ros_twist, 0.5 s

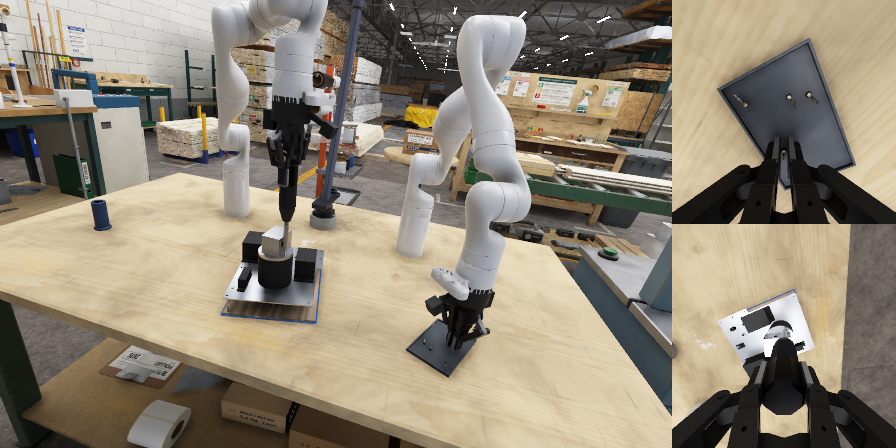R 490 62 321, -1 0 -100, 99 -11 -1, 34. L 488 462 28, 0 0 -100, -79 -62 0, 6. Camera 1110 328 501, -89 -22 -39, -28 95 10

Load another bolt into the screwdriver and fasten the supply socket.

right_twist: {linear: {x: 0.002, y: 0.000, z: 0.006}, angular: {x: 0.00, y: 0.00, z: 0.00}}
right_gripper: {position: 0.024}
left_twist: {linear: {x: 0.001, y: -0.001, z: 0.010}, angular: {x: 0.00, y: 0.00, z: 0.00}}
left_gripper: {position: 0.006}
